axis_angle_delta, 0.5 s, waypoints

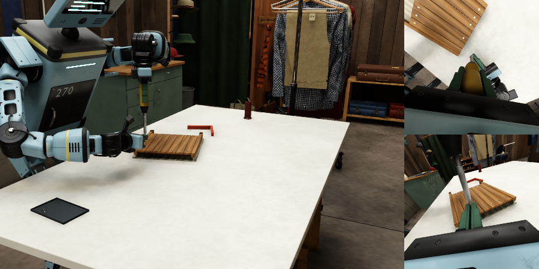R 506 -46 872, -3 99 -15, 100 3 -1, 2. L 505 -36 1024, -1 0 -100, 64 -76 0, 34. Base. Camera 1361 -1259 1328, -43 86 -29, 89 45 2

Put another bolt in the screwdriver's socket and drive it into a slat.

right position: 0.0 0.0 0.1; rotation: 0.98 -0.20 0.04 0.2; gripper: 0.0
left position: 0.0 0.0 -0.9; gripper: 2.5
base: 0.0 0.0 0.0
